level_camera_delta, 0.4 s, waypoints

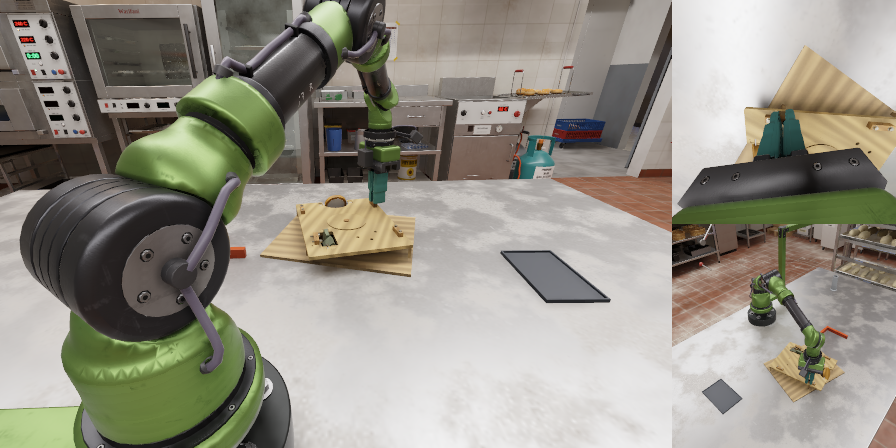R 93 255 688, 0 100 0, 45 0 -89, 7. Camera 314, -1 43 90, 100 1 0

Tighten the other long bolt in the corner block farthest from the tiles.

R501500497500549500497
